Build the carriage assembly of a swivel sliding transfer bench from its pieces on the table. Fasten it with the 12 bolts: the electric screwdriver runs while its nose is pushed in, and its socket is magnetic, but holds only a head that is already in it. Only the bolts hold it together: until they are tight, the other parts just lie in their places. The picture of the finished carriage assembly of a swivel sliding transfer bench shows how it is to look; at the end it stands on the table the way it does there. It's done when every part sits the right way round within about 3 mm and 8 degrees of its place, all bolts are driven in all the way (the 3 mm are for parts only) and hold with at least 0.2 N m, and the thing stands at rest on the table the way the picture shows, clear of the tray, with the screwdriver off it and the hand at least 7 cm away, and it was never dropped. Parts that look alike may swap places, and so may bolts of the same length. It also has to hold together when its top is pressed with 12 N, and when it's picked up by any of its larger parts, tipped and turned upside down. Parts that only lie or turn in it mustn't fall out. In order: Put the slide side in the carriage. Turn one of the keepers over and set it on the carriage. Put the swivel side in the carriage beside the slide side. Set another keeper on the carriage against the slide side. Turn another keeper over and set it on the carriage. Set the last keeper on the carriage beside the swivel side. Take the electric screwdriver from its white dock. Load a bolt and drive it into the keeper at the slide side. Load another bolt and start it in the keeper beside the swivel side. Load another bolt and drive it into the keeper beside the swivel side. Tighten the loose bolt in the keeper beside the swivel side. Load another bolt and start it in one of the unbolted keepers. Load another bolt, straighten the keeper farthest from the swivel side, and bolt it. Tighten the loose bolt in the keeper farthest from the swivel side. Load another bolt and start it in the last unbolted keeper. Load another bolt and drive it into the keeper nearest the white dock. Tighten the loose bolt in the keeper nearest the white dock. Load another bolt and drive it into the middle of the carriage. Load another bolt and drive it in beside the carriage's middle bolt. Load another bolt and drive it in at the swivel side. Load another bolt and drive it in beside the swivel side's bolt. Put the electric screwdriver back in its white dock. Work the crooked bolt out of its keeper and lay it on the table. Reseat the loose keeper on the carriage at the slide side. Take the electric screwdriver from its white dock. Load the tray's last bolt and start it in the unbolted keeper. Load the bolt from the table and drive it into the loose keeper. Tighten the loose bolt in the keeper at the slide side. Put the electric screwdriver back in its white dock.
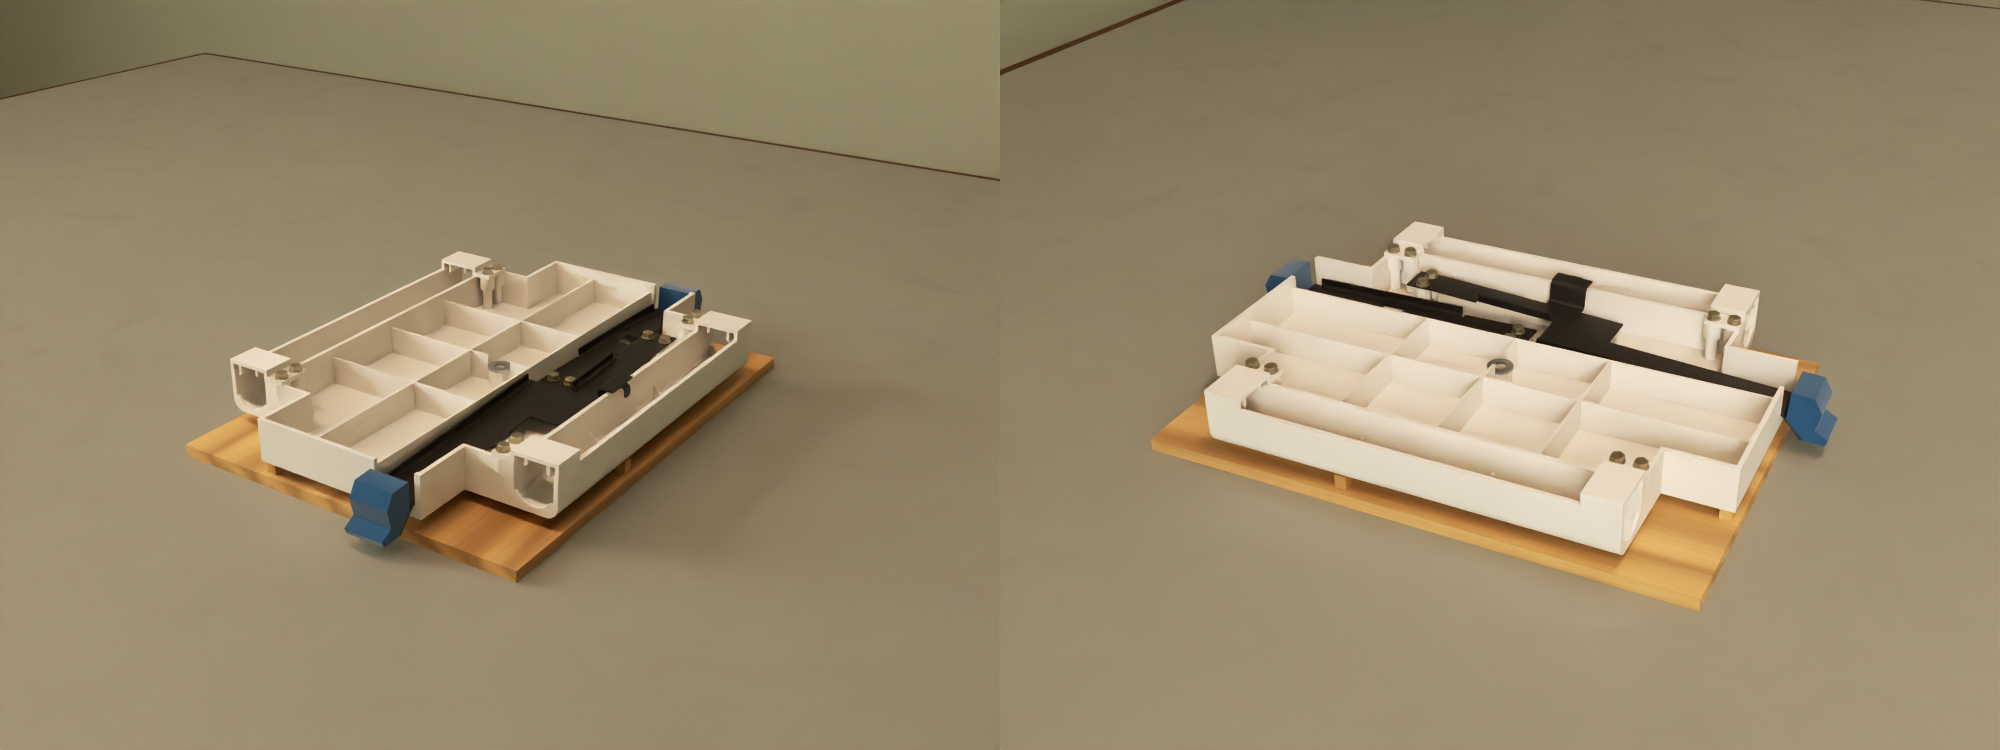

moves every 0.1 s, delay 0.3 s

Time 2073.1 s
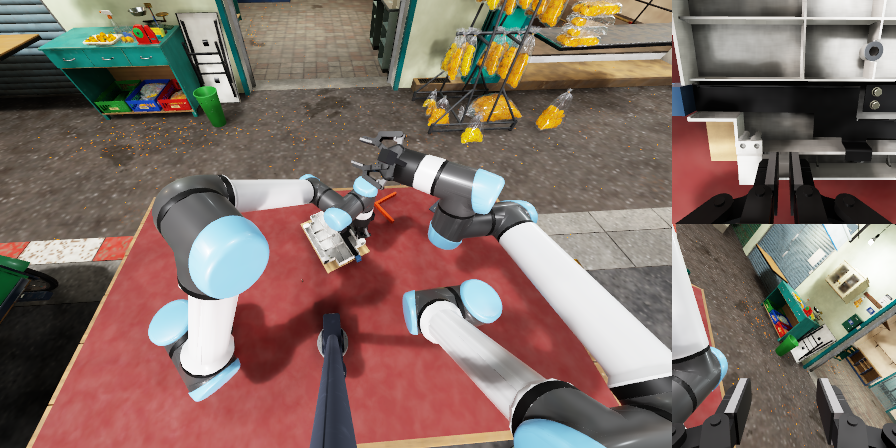C557 R515593364423516562535429561050 L523703369500600500452500588008

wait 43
L500501499
hold
hold
hold
hold
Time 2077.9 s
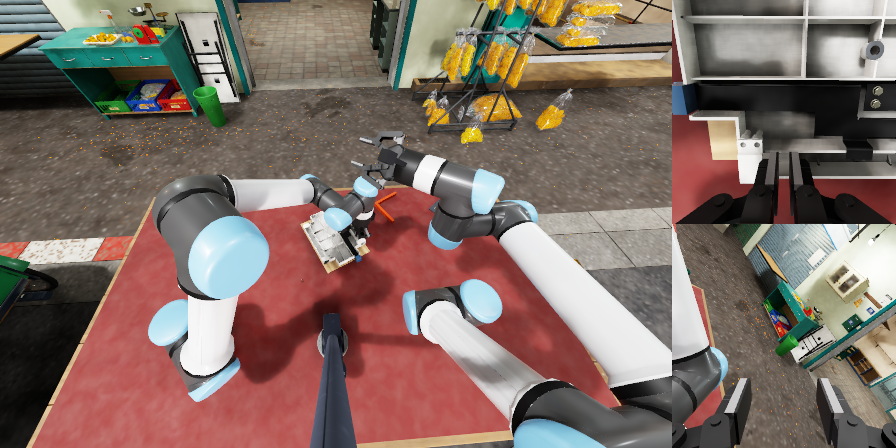C557 R515593364423516562535429561050 L523703369500600500452500588008

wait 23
L500499501
L499498502
L499495502
L500492501
L500488500
L500486499
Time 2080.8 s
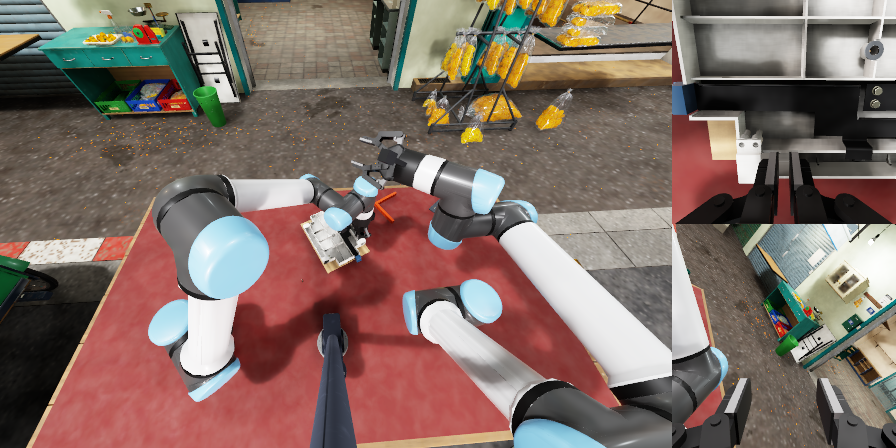C557 R515593364423516562535429561050 L523702369500600500452500588008

L500486500
L500490500
hold
hold
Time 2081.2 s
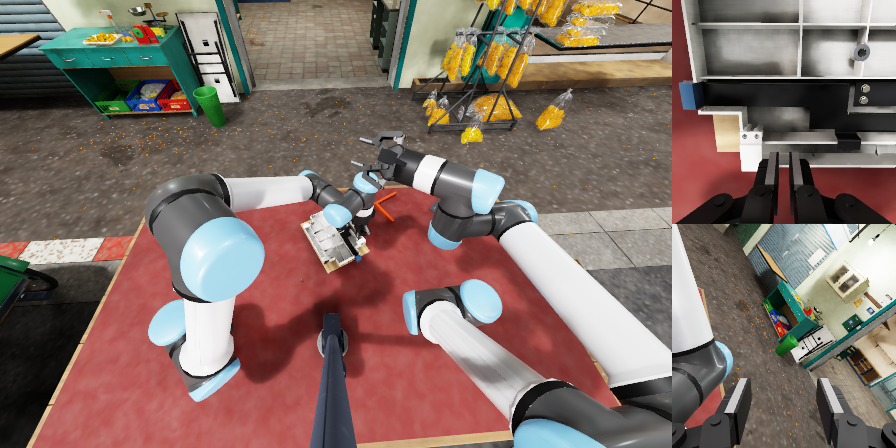C557 R515593364423516562535429561050 L523697369500600500452500588008

L500500500
hold
hold
hold
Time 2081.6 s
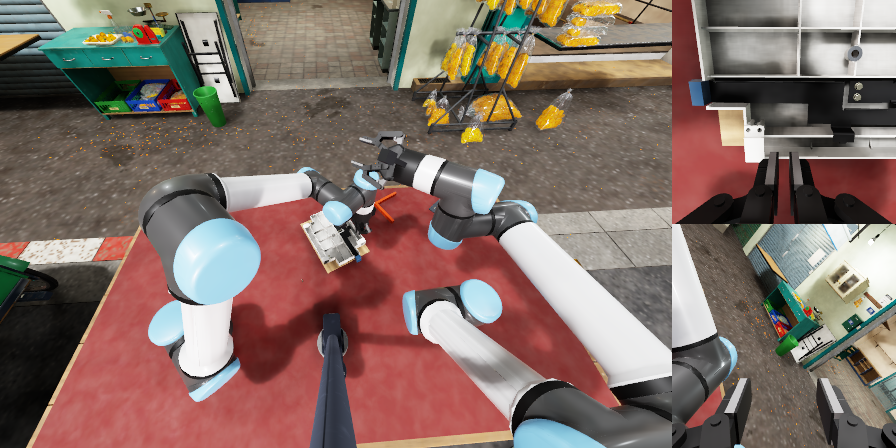C557 R515593364423516562535429561050 L523695369500600500452500588008

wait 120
R503499497 L500495500
R508498492 L500489500
R519497486500500499500 L493480501500498500500
R528497482500499498497 L483473501500496500504
R529507496499498494500 L470476502500493500500
R527518518498497490495 L458484503500490500500
